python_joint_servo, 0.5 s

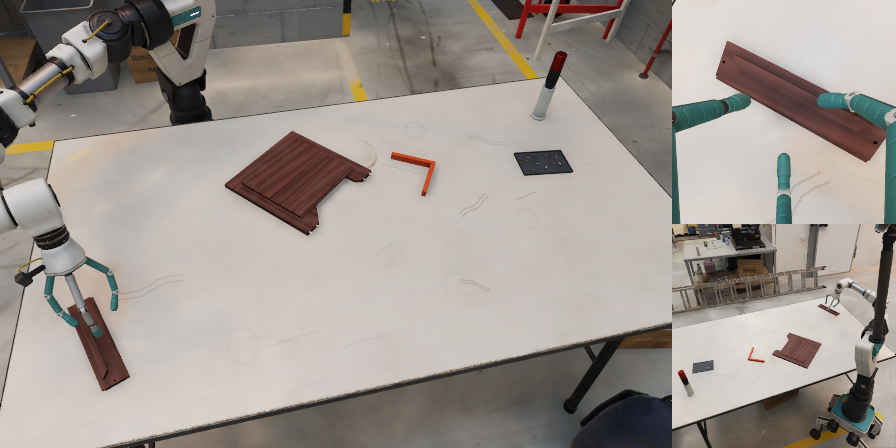R joints 70 77 -49 72 -103 79 5, 631 -626 819, 32 -10 -94, -91 22 -34, 79, tips 0 -46 199, 40 23 200, -40 23 200. Torso joints 206. Base. Camera 1387 -646 1783, -47 46 -76, 69 72 1
arm.servo_j([1.229, 1.348, -0.856, 1.251, -1.797, 1.372, 0.090])
arm.gripper.move(0.079)
arm.move_thumb(0.000, -0.046, 0.199)
arm.move_index(0.040, 0.023, 0.200)
arm.move_middle(-0.040, 0.023, 0.200)
torso.move(0.206)
base.move(0.000, 0.000, 0.000)

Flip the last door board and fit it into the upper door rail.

arm.servo_j([1.189, 1.344, -0.851, 1.191, -1.779, 1.227, -0.061])
arm.move_thumb(0.000, -0.047, 0.199)
